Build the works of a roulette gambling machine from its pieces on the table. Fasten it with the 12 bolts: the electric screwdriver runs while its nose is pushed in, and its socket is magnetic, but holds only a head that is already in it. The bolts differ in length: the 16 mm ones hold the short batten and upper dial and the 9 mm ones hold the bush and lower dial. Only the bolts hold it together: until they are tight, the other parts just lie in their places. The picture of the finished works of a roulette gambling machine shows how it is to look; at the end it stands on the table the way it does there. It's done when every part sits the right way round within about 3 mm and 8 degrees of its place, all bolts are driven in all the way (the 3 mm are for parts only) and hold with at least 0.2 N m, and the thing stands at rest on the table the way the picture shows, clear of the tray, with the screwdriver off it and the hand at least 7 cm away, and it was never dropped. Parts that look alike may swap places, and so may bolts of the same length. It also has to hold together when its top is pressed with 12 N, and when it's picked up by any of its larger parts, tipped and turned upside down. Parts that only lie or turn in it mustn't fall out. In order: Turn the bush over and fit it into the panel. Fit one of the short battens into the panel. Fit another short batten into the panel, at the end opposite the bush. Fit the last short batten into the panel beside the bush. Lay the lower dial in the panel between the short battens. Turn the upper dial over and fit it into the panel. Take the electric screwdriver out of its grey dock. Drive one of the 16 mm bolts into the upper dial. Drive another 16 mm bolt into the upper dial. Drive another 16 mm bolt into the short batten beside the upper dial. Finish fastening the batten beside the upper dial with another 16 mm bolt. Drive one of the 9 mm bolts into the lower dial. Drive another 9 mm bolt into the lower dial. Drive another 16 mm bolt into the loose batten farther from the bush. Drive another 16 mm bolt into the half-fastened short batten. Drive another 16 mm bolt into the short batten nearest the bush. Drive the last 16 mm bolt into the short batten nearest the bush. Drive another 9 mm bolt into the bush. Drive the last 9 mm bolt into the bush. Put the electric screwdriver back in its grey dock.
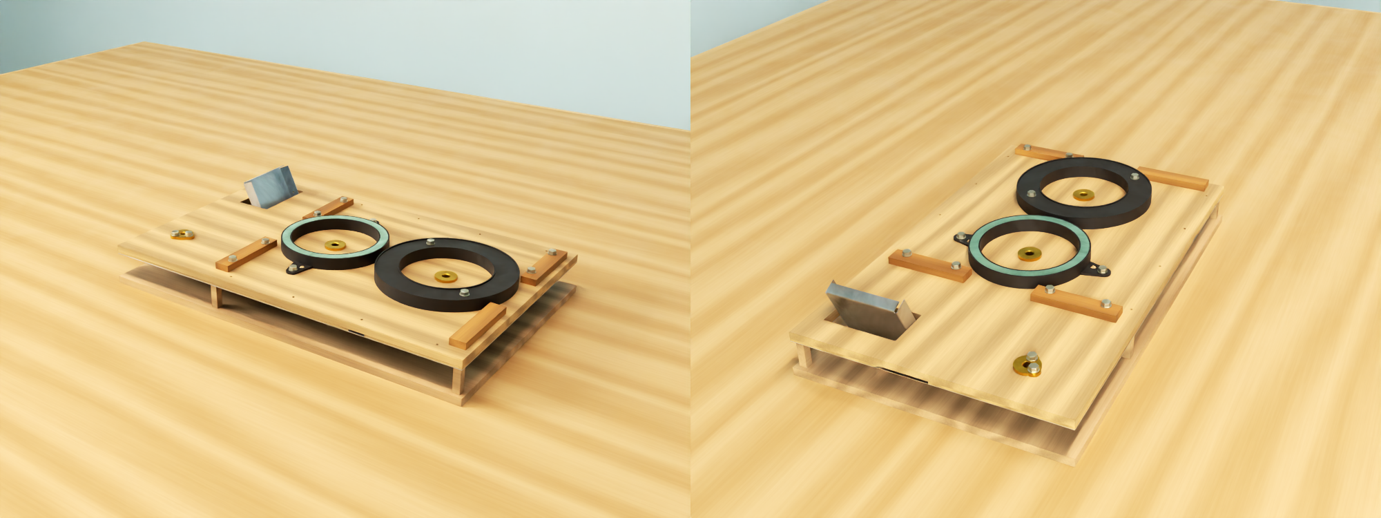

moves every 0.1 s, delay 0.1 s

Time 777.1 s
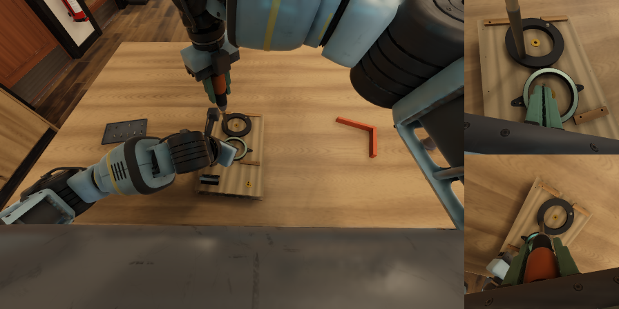C559 R494574338509600503571491570037e556527300 L500610323534575557586500449002e408591278

R501502498501467500500
R502501499500467500500
R502502499500466500500
R503501499500467500500
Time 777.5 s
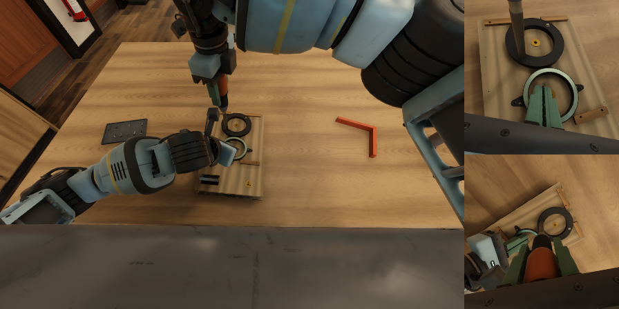C559 R490573338507600507529491595036e555527300 L495609324535575557586500448002e403590280

R503501499501467500500
R503501500500467500500
R503501501500468500500
R503502502500468500500
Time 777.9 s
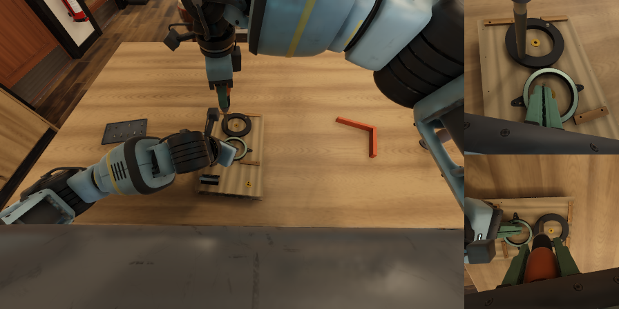C559 R496574336502599510478491597036e565528301 L500610323534575557586500449002e408591278

R503501502500468500500
R503502502500469500500
R503501502500469500500
R502501502501470500500
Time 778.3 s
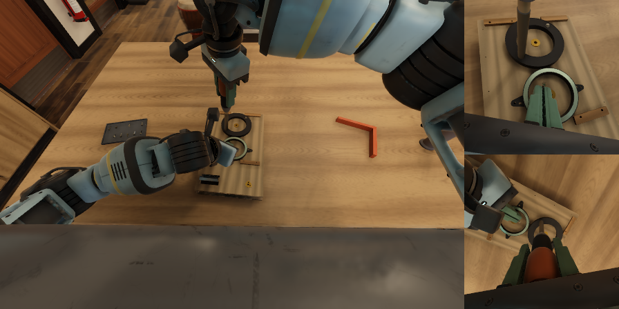C559 R498574336498600510435491576037e569529301 L500610323534575557586500449002e408591278

R502501502501470501500e508500499
R502501504500471501500 Le500501497
R502501504499471500500e505502500
R502501503500472500500 Le501506499
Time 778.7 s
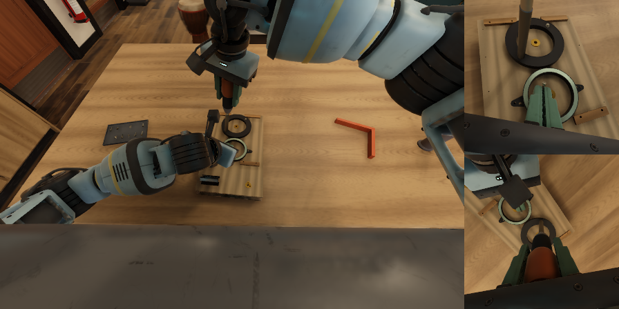C559 R498574342494599508409491541037e571530305 L499610328535574557586500449002e407591284

R502500503500473501500
R501501503500474500500
R500501503500474500500
R500501503499475500500
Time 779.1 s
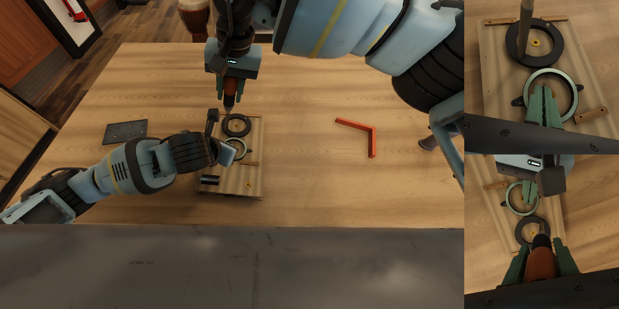C559 R499573343491599505400491501036e572529305 L499609328535575557586500449002e407589284

R500502503499476500500
R500502503499477500500
R499502503499477500500
R499502503499478500500
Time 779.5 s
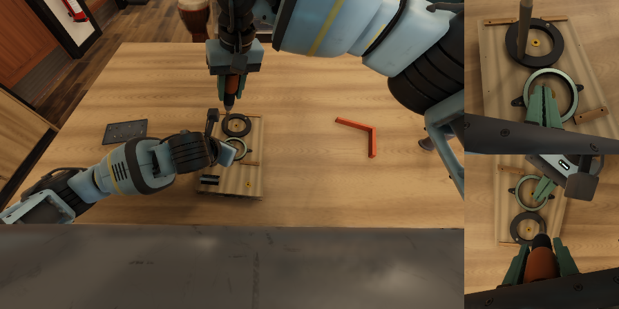C559 R499573343490599502406491466036e571530305 L499609328535575557586500449002e407589284

R500501503499482500500
R500501502499490500500
R499502501
hold
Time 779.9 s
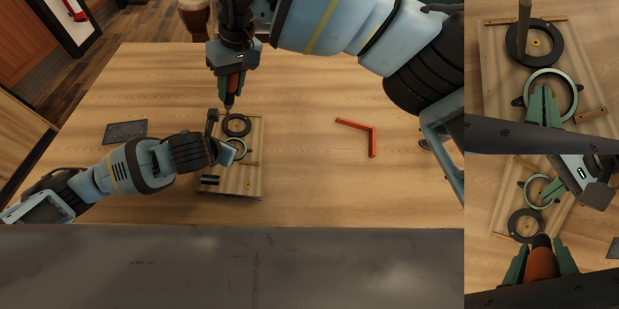C559 R499573344490599500414491450036e570530305 L499609328535575557586500449002e407589284

hold
hold
hold
hold
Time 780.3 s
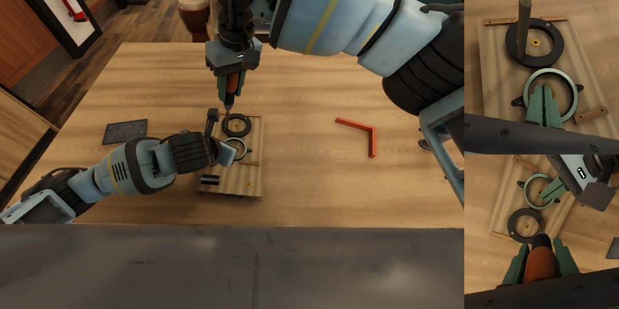C559 R499573344490599500414491450036e570530305 L499609328535575557586500449002e407589284

hold
hold
hold
hold
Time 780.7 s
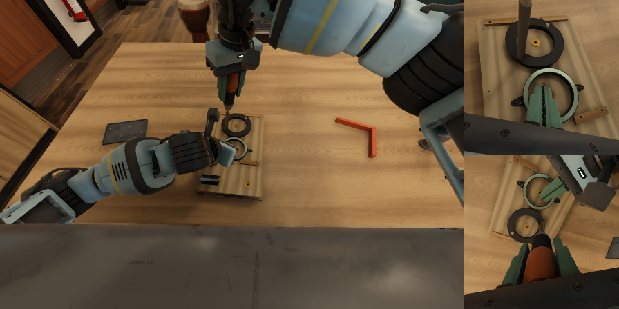C559 R499573344490599500414491450037e570530305 L499609328535575557586500449002e407589284

hold
R500502501499500500500
hold
hold
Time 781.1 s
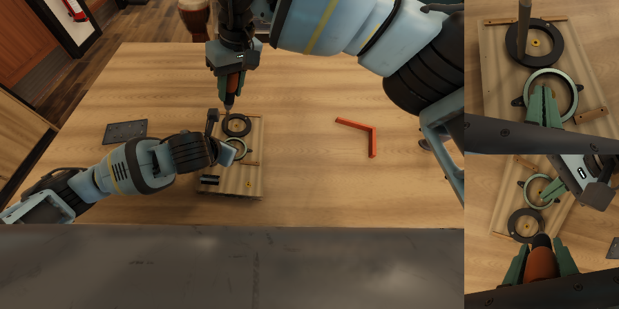C559 R499573344489599500414491450037e570530305 L499609328535575557586500449002e407589284

hold
hold
hold
hold
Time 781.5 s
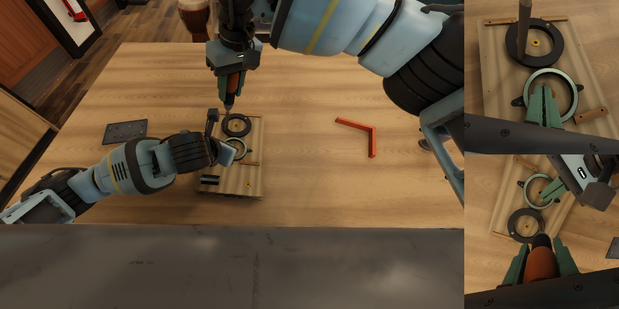C559 R499573344490599500414491450037e570530305 L499609328535575557586500449002e407589284

hold
hold
R499502500
hold
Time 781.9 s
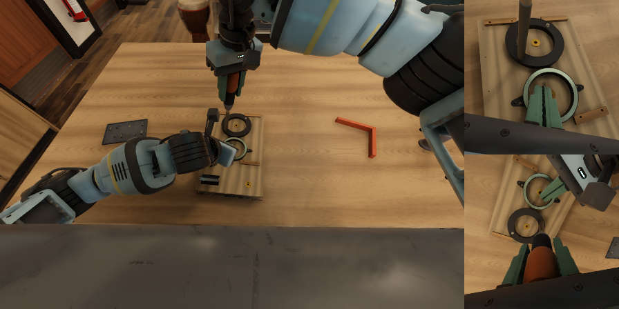C559 R499573344489599500414491450037e570531305 L499609328535575557586500449002e407589284

hold
hold
hold
hold
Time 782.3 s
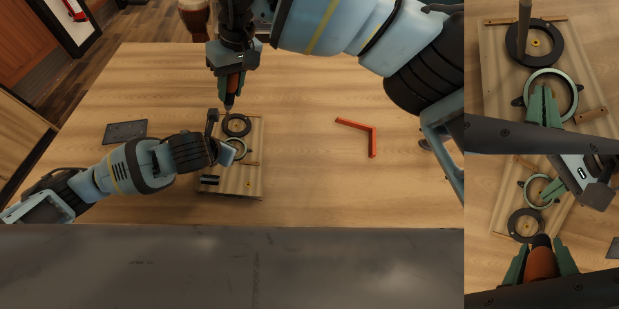C559 R499573344490599500414491450037e570530305 L499609328535575557586500449002e407589284

hold
hold
hold
hold
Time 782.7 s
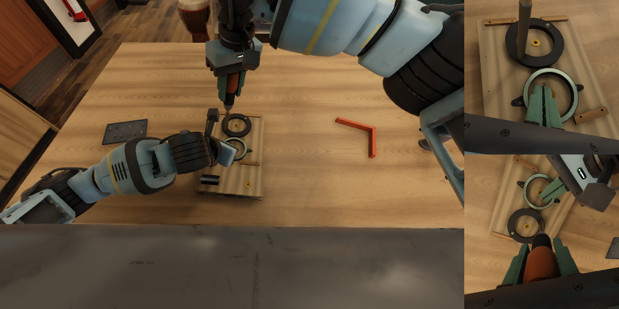C559 R499573344490599500414491450037e570530305 L499609328535575557586500449002e407589284

R500502501
hold
hold
hold
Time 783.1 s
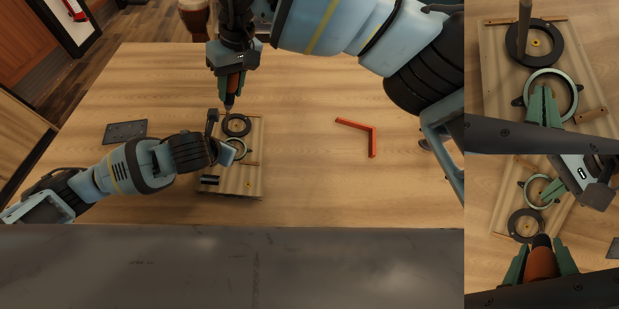C559 R499573344490599500414491450037e570530305 L499609328535575557586500449002e407589284

hold
hold
hold
hold
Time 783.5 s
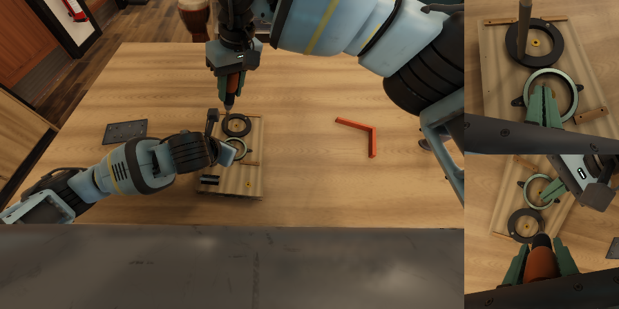C559 R499573344490599500414491450037e570530305 L499609328535575557586500449002e407589284

R499502501499500500516
hold
hold
hold
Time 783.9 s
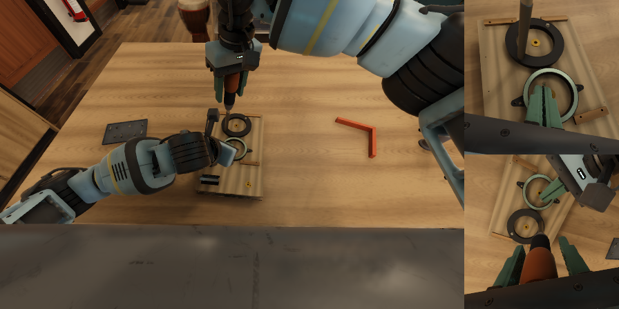C559 R499573344490599499414491450053e570531305 L499609328535575557586500449002e407589284

R500501501500501500500
R500501501499510500500
R500501501498521500500
R500501502497528499500
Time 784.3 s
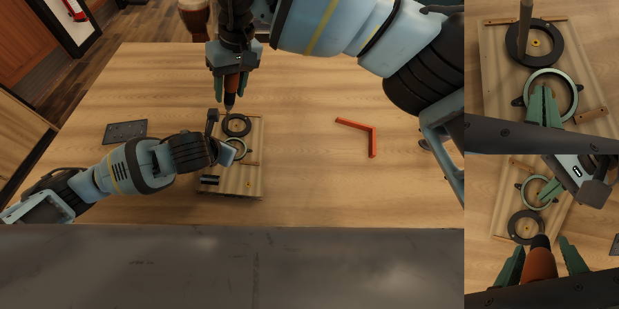C559 R499574344490599500407490465053e570531305 L499609328535575557586500449002e407589284

R500501502497531499500
R500501502497534499500
R500501502497537499500
R499501502496538500500
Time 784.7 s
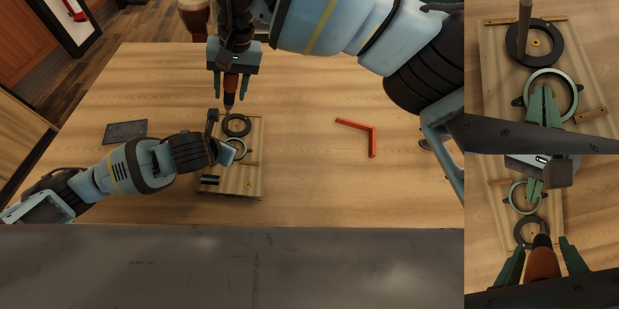C559 R499574344491600500402491516053e570530305 L499609328535575557586500449002e407589284

R499501501496540500500
R499501502496543499500
R499501502496544499500
R499501502496547499500
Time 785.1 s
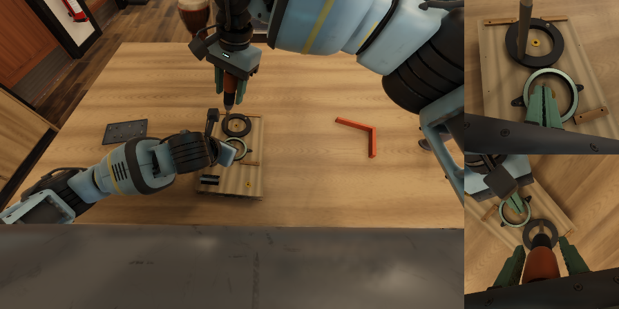C559 R498574344492600500431494572053e569529305 L499609328535575557586500449002e407589284

R500501502496548499500
R500501502495549499500
R500501503495550499500
R500501502496550499500
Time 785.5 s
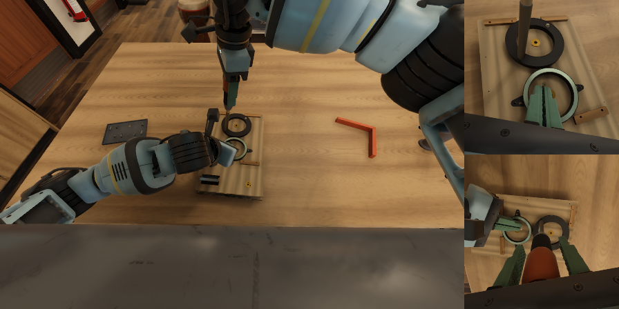C559 R499574345493600499498501600053e568529305 L499609328535575557586500449002e407589284

R500500501496551499500
R500500501495552499500
R500501502495552499500e500495499
R501502502495551499500
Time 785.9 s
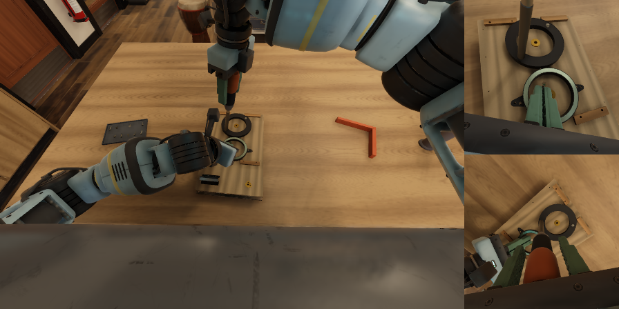C559 R499574345493600498570507571053e567527305 L499609328535575557586500449002e407589284

R501501502495550499500
R501501502496549499500
R501500502496549499500
R501501501496547499500
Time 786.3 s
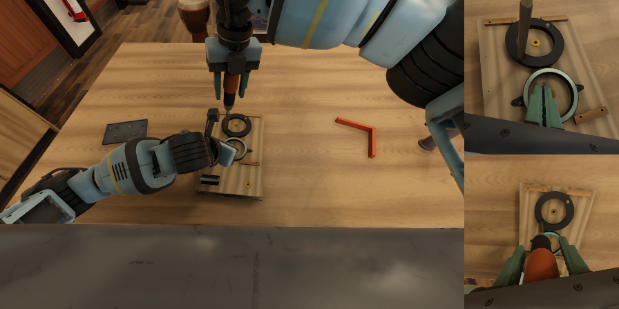C559 R499574345492600497600508503053e568526305 L499609328535575557586500449002e407589284

R500501501496546499500
R500501501496545500500
R500501502496543500500e502494499
R500501501495540499500 Le500503499
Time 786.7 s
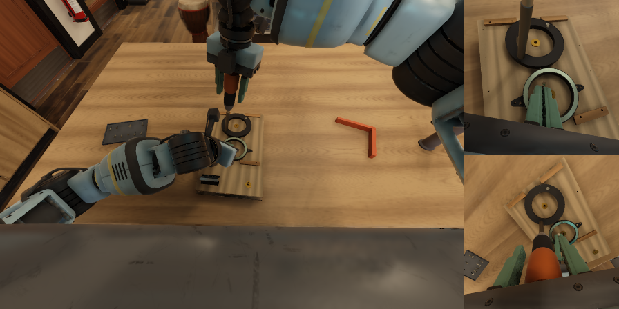C559 R500574345490599497579506439053e569524304 L499609328535575557586500449002e407589283

R500501501496538499500e500495499
R500502501496536499500
R500498502497534500500
R500501501497531499500
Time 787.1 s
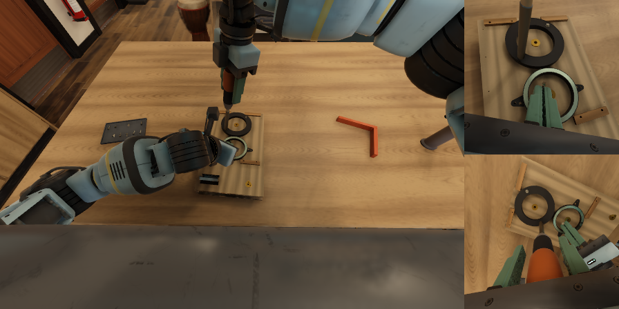C559 R501573339489599497536501407053e571523299 L500609323534575557586500449002e408590278

R500502501497528499500
R500501501498518500500
R500500501499507500500
hold
